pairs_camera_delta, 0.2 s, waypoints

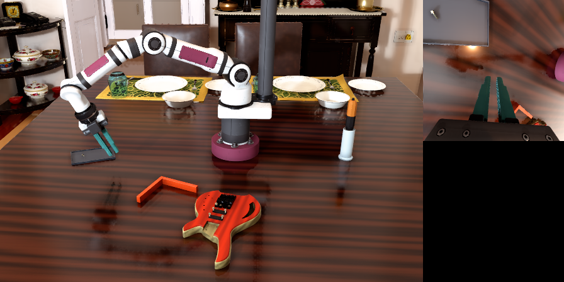R -324 31 1448, 38 75 54, 88 -47 2, 12. Camera 1467, -1 -91 -42

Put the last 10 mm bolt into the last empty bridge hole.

position x=-32 y=-7 z=+19 rotation rx=-4.0 ry=-9.0 rz=+0.4
